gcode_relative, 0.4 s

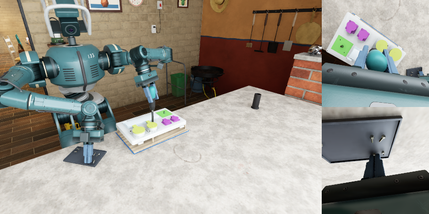R 516 -122 18, 38 -29 -88, 61 79 0, 2. L 498 209 198, 33 12 -94, 36 -93 0, 34. Base. Camera 1163 -209 530, -74 51 -43, 57 82 -1

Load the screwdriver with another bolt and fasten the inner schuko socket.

T1 G91 G1 X-8.2 Y6.0 Z0.3 A0.0 B0.0 C0.0 S0.1
T2 G91 G1 X0.0 Y0.0 Z-0.6 A0.0 B0.0 C0.0 S0.3
